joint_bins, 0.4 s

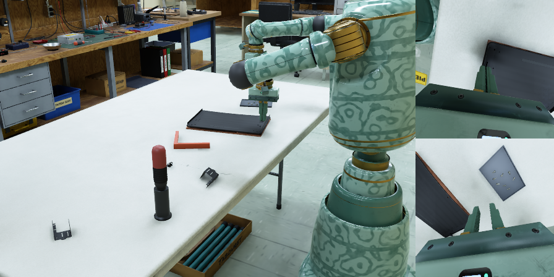R joints 87 36 -83 83 115 -108 -93, 559 -211 143, 0 0 -100, -10 -100 0, 23. L joints 77 16 -92 99 101 -104 -139, 415 17 59, 0 1 -100, 97 23 0, 1. Torso joints 296. Base. Camera -249 1512 648, 48 -79 -38, -86 -52 -2

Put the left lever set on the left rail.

128 128 128 128 128 128 128 53 123 127 128 122 121 132 122 0 128 128 128 128
